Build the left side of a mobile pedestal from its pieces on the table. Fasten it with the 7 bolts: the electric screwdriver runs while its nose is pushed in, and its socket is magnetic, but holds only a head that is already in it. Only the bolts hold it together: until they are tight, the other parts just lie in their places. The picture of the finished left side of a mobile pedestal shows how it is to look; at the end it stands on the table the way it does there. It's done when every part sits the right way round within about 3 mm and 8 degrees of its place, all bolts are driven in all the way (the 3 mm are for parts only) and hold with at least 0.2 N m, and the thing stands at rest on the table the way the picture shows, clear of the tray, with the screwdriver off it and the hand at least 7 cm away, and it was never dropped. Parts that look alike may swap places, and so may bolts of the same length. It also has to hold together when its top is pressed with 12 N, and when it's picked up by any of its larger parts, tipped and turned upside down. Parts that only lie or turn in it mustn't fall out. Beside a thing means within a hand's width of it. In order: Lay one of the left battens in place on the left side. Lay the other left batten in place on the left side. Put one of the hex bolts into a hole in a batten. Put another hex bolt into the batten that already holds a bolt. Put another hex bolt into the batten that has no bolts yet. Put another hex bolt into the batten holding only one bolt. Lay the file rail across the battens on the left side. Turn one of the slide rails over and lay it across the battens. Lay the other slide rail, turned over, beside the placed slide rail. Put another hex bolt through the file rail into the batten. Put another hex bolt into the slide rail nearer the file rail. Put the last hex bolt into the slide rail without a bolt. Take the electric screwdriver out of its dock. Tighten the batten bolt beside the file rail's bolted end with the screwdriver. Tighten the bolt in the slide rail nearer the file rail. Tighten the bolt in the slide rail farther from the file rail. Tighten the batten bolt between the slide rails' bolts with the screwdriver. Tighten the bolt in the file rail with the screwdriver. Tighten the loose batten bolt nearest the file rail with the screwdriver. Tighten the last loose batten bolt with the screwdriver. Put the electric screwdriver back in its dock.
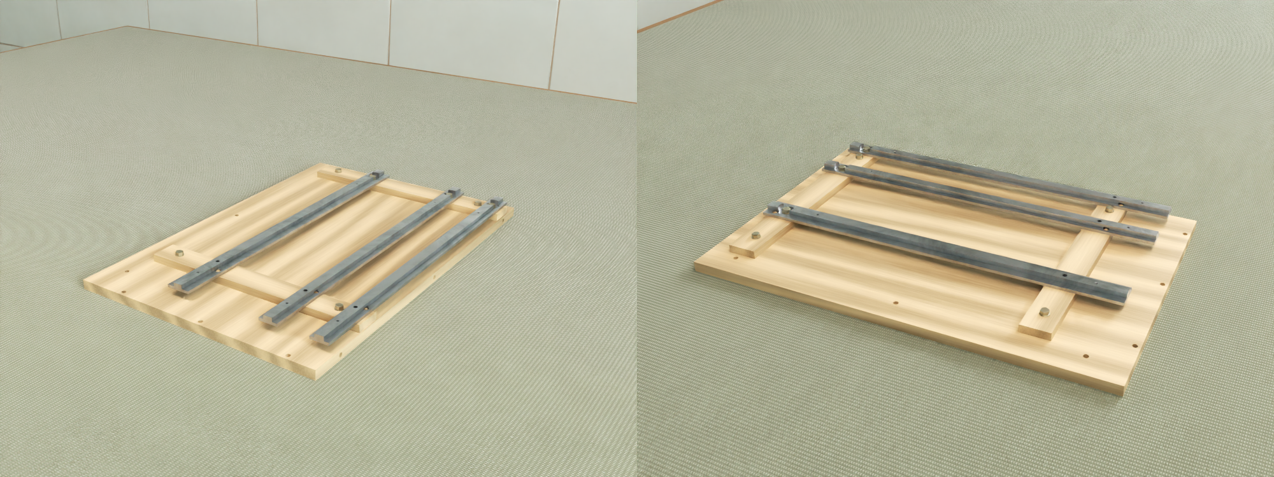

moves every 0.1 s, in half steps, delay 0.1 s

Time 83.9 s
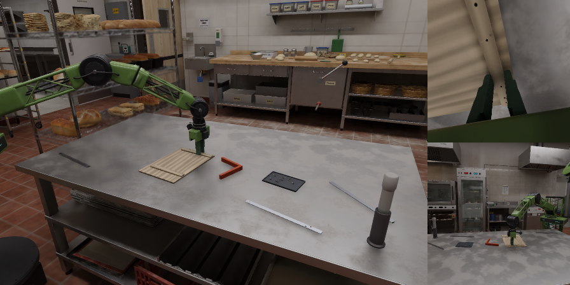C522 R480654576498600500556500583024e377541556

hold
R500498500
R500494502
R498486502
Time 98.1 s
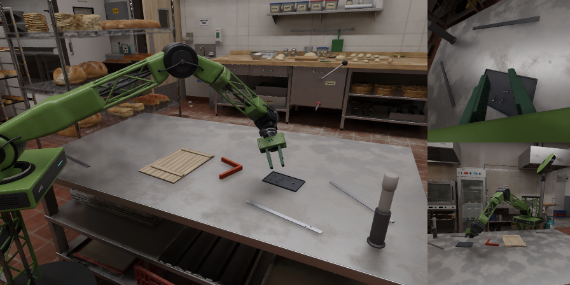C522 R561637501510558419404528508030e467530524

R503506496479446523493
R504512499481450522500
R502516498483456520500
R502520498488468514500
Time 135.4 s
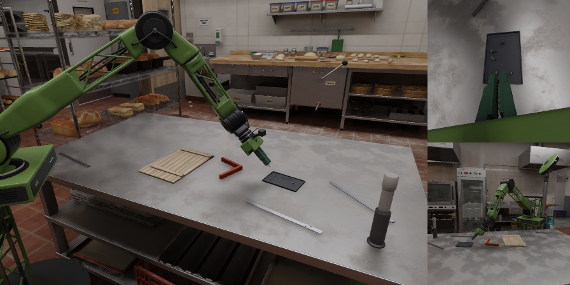C522 R555640516560573468456498410005e447503518

R415502561509498521500
R415498561509498521500
R414498563509498521500
R415496561509498521500
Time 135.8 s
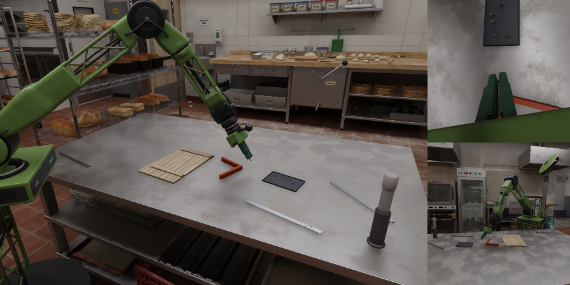C522 R536640530549584475458497409005e439494525

R415498561509498523500
R417500561509498523500
R415502561509496523500
R415502561509496523500
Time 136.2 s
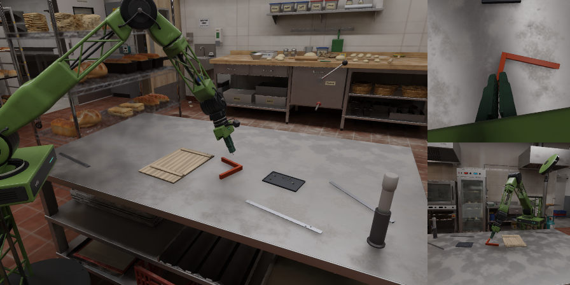C522 R518639544535592482460497408005e432488531

R416500563509498521500
R414502565509498521500
R412500566509498523500
R412500564509498523500
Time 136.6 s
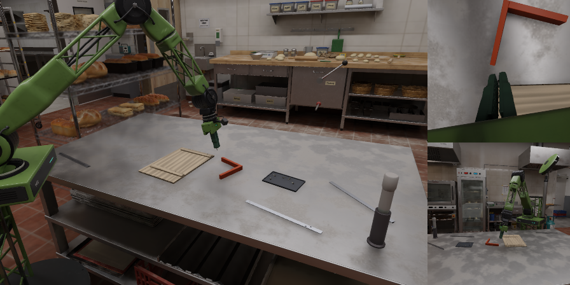C522 R499639558521597489463498407005e425483537

R414500565509496523500
R414500563509496523500
R414498563511498524500
R415496561509498521500
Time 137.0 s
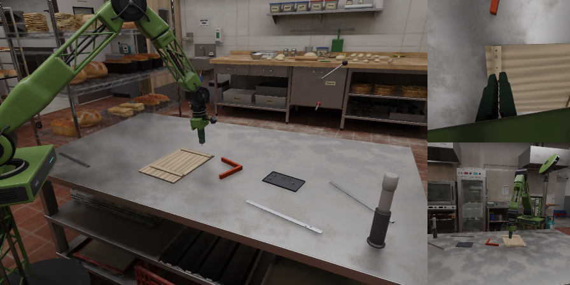C522 R481639573505600496466498406005e420481544

R419498557509496521500
R431506549507498519500
R446518537506498515500
R464526523505498511500
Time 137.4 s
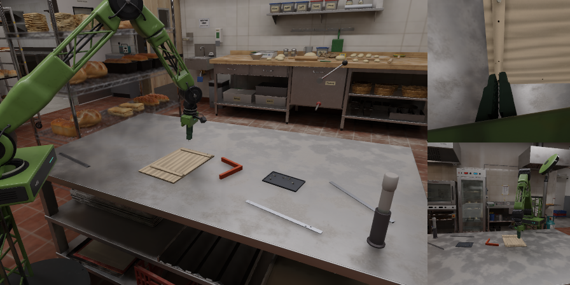C522 R464638585491600503468499405005e415480549

R480528511
R491524505
R498516502500500502500
R500508500
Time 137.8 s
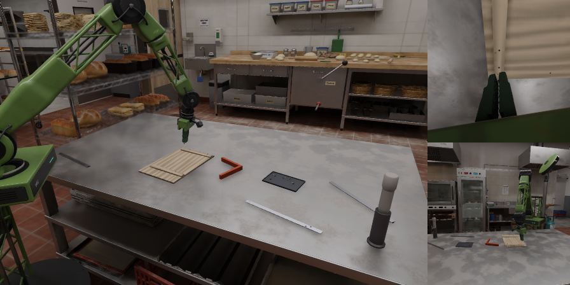C522 R458644589486599504468500405005e416483553

hold
hold
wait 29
R500502500
R500508500
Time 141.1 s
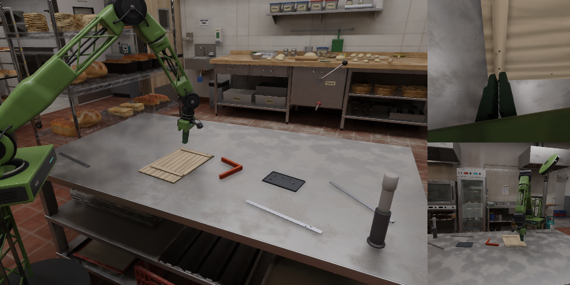C522 R458645589485599504468499405005e417484553

R500514500
R500520500
R500522498
R500518498
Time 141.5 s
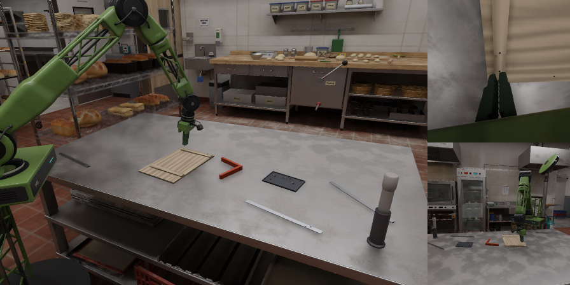C522 R458648589485599504468499405005e418486554

R500512498
R498508500
R498506500
R498506502
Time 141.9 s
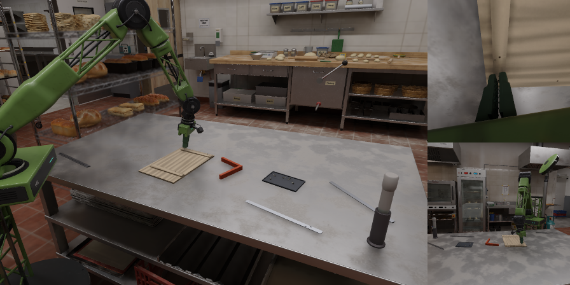C522 R458651588485599504468499405005e420488555

R496506501
hold
R496504501
R496504501
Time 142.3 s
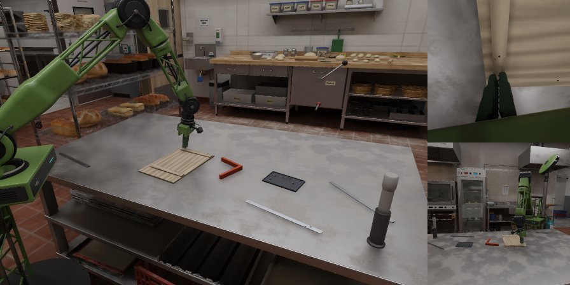C522 R458651589485599504468499405005e420488555

R496504501501500504500
R498504502505500511500
R500504502506500517500
R500504502506500517500
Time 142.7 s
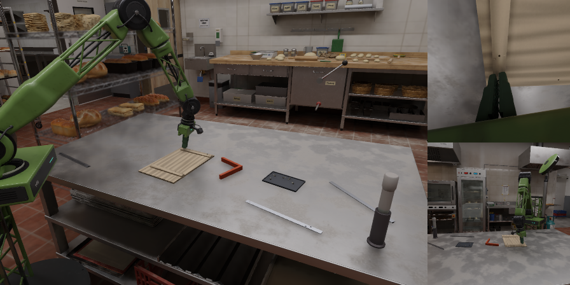C522 R457651589482598506468500405005e421489554

R500502500506500515500
R500500500505500511500
R502500500503500506500
hold
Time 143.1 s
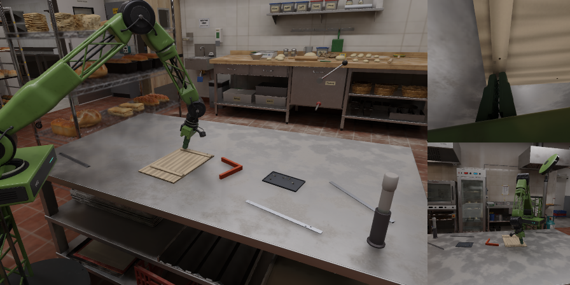C522 R457652589471595509469500405005e425492552

R500502500500500502500
hold
hold
hold
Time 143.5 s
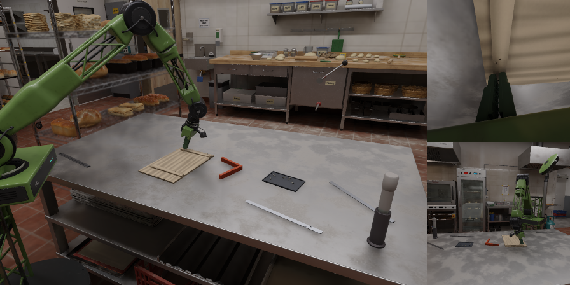C522 R457652589469595510469500405005e426493552

hold
hold
R502500502500500500506
hold
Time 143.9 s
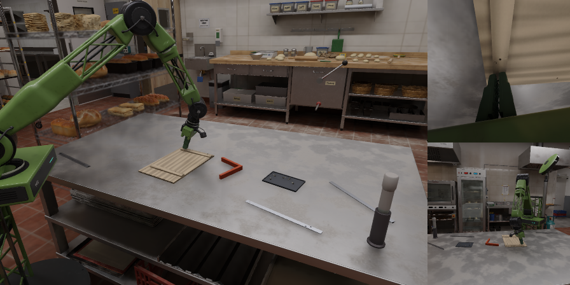C522 R457652589469595510469500405005e426493552

R500500500
hold
R500498500
R500494500
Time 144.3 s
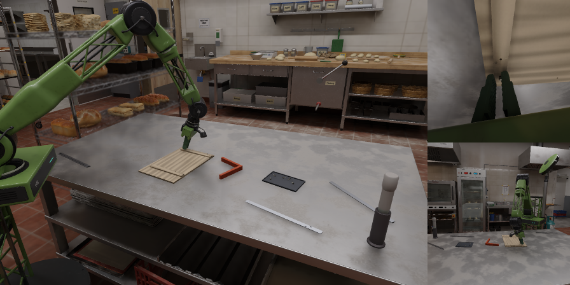C522 R457652589469595510469500405012e426493552

R500484500
R498468500
R498456500
R500446502
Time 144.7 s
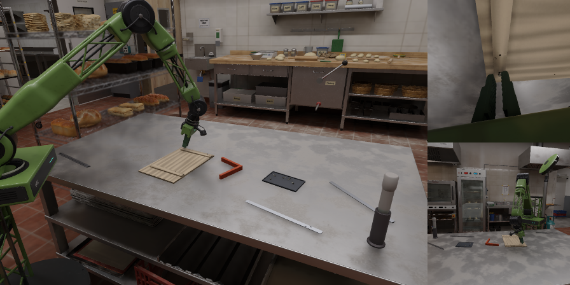C522 R457648589469595510469500405012e424491551

R500450502
R500462502
R500476502
hold
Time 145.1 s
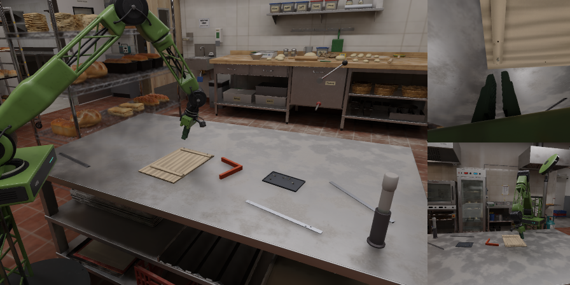C522 R457638590469595510469500405012e419484549

hold
R500500500
hold
hold
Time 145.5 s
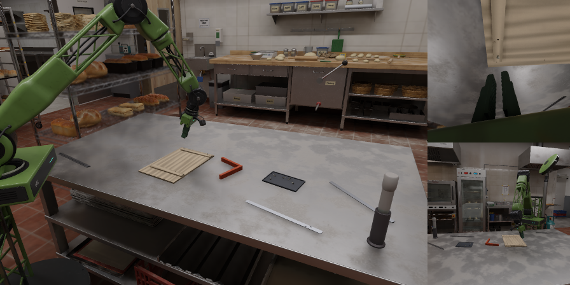C522 R457636590469595510469500405012e419483549

hold
hold
hold
hold
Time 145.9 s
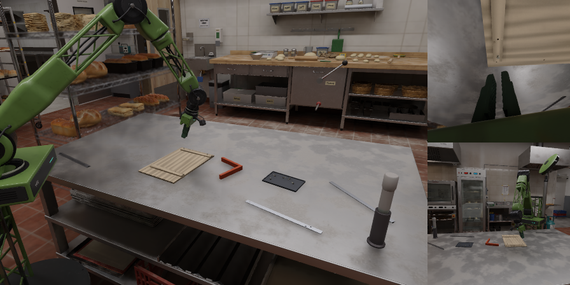C522 R457636590469595510469500405012e419483549

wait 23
B499500499
B493506496
B482516489
B471526483
B465531480
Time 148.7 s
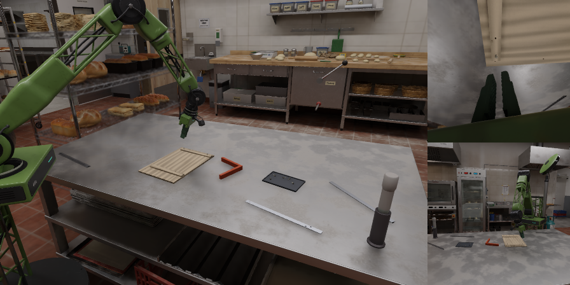C522 R455637589469595510467499406012e416483549

B465528480
B472522484
B485513491
hold
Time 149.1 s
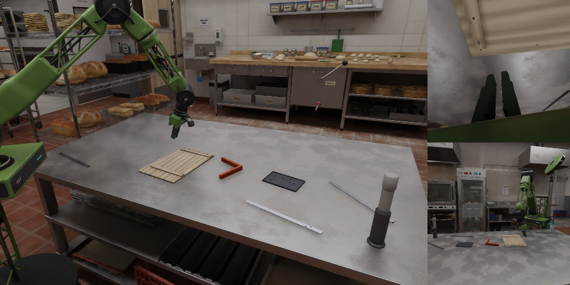C522 R444636588470595512462500408012e403483549

hold
hold
hold
hold
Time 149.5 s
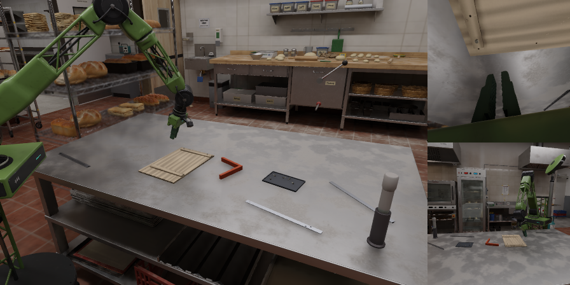C522 R443636587470595512461500408012e402483550

hold
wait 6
R502500500500502500500
R506500497500508502500
R514500490497516504500
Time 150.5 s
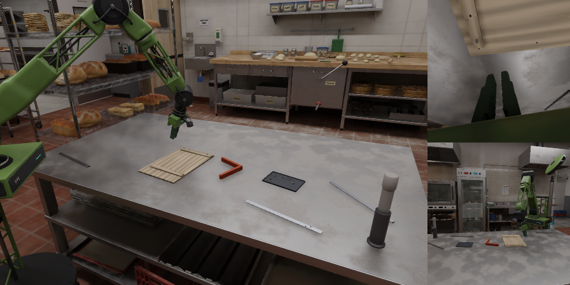C522 R443636588470595513460499408012e402483550

R525502483495528505500
R536502477495542507500
R545504470492554511500
R549504465492560513500
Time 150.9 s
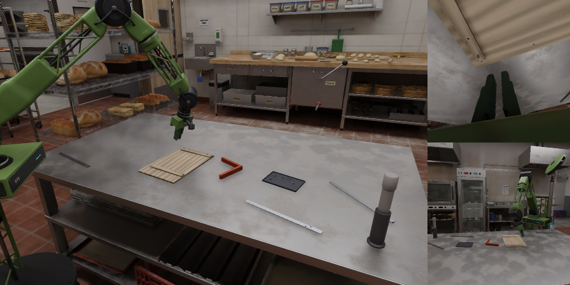C522 R450637583469594517438494422012e405485545

R554504463492562513500
R554502463492562515500
R553502465492562517500
R555504465494562517500
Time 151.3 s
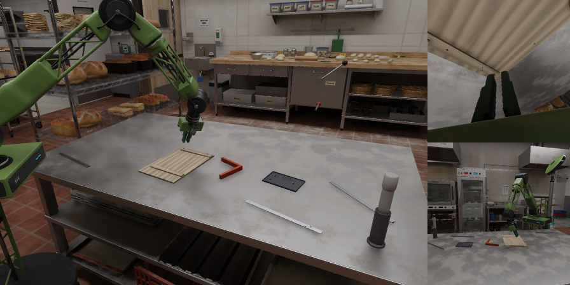C522 R461637576469591526410481460012e412489536

R555504465493560519500
R557502466493560519503
R557502466495560522500
R556502463495560522500
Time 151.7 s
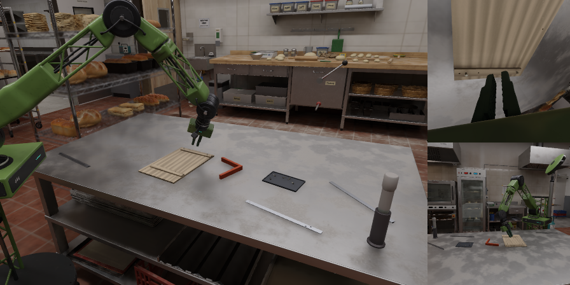C522 R474638568470588536406465506016e419494527

R558504464495560523500
R558502464496560526500
R558504462498560526500
R558502460498558526500
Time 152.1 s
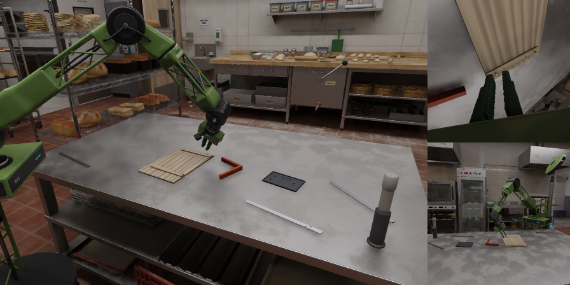C522 R487638560472584546428450547015e425500517

R558500462498556528500
R558504462498556530500
R558502460500558530500
R556500461502556531500
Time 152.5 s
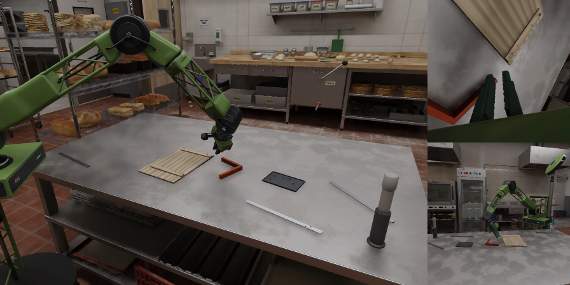C522 R500638551476579556467439572015e431507507

R558502462501556533500
R562502464503554535504
R564502463505554535500
R564502463505554537507
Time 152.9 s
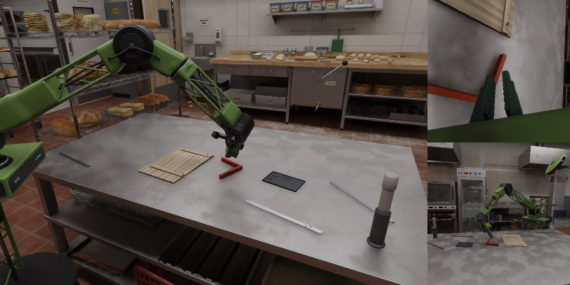C522 R514639543483573566516436575015e436515498

R560500462505552537500
R560502462507550537500
R562502460509550540500
R564500459511550540500
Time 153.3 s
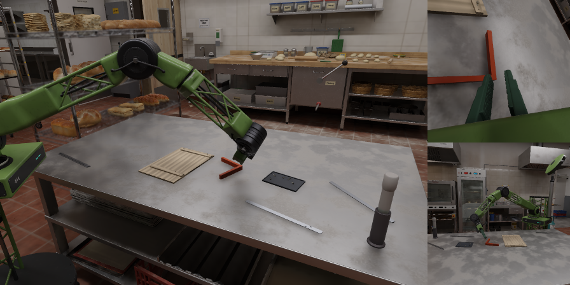C522 R528639534490566575561445556022e441525489

R566500459513548540500
R567498457512548542500
R564502459514546544500
R564502459516544543500
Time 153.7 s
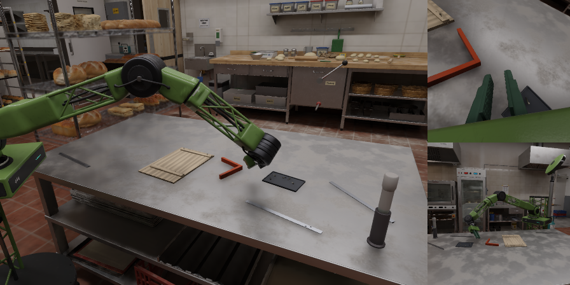C522 R543639524499557582591467524022e445537480

R560508462515540540500
R551510465513534534500
R538516473511526526500
R525522483508516517500
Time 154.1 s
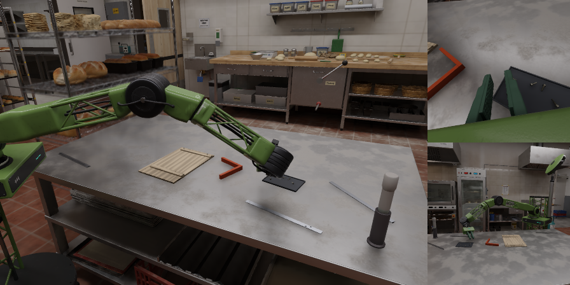C522 R555641516507549587600495495022e449551473

R511518493503508506500
R505514497
hold
hold
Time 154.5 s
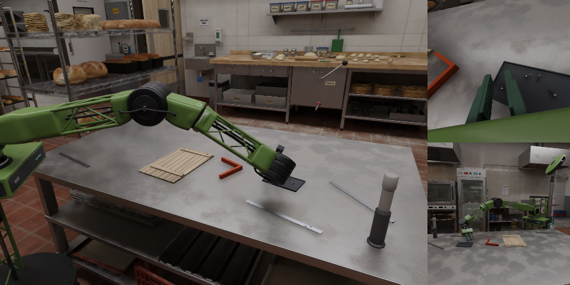C522 R557644514509548587599500489022e450557471

R500500500
hold
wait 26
R500500500502500500497
R500502500
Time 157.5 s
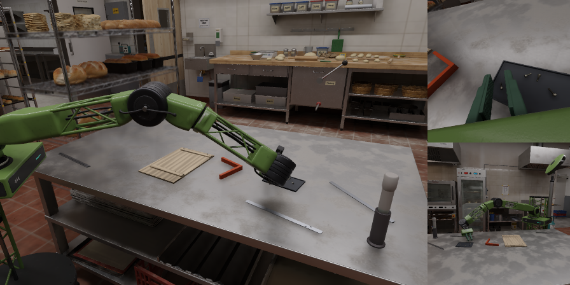C522 R557644514510548587599500489022e450558471

R498506500500500500490
R496512499500498500500
R496518499
R498524500500498500500
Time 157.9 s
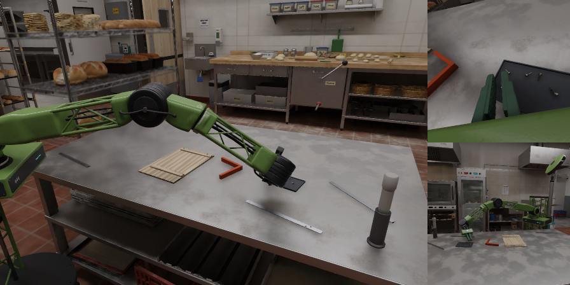C522 R557646514509547588599500490012e450559470

R498520500
R500520500
R500516500
R500512500
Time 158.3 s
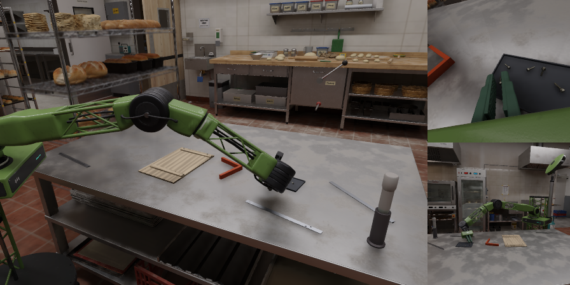C522 R556650514508547588600500491012e451563470

R500508500
hold
R500506500
hold
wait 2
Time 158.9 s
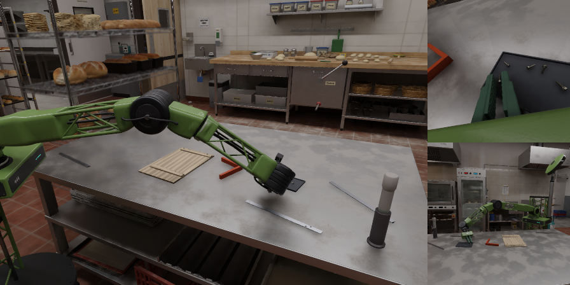C522 R556652514508547588600500491012e451564470

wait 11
R500506500498500502494
R500506500498500502494
R500506500500500500489
hold
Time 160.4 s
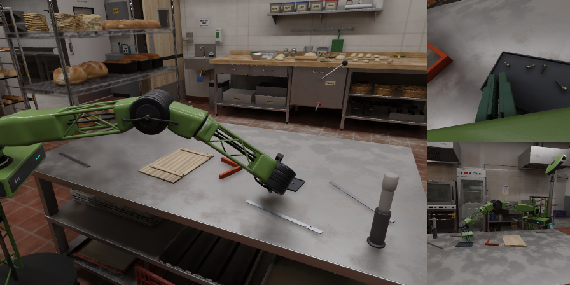C522 R557652514508547588600500491006e451564470

hold
hold
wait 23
R498502500498500500500
R498496500494500501500
